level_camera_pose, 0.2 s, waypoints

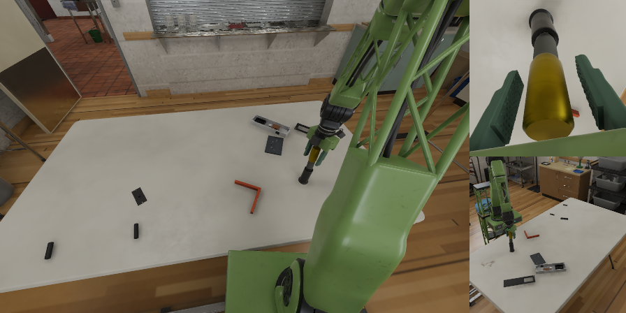R 338 584 512, -8 99 -12, 44 -7 -89, 60. Base. Head 2 48. Camera 747, 0 74 67, 100 0 0
R584646378492599488544493411060 B500500500 E500500

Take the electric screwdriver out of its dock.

R584647378492599488544493411060
